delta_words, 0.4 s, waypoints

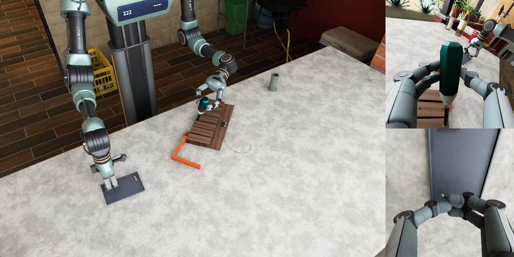R -315 940 641, -1 100 -8, 55 -6 -84, 0, tips 0 -6 129, 12 4 130, -12 3 130. L 45 777 927, -47 27 -84, -87 -32 38, 27, tips 0 23 145, 12 -21 147, -12 -22 146. Base. Camera 964, 0 70 71, 100 0 0

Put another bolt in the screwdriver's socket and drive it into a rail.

R right 59 up 31 away 52 tipaway 6 cw 16 tipright 16 open 1t500501500i500499499m500499499 L up 25 near 8 tipnear 5 cw 2 tipleft 3 close 15t500473488i500522492m500521492 B500500500
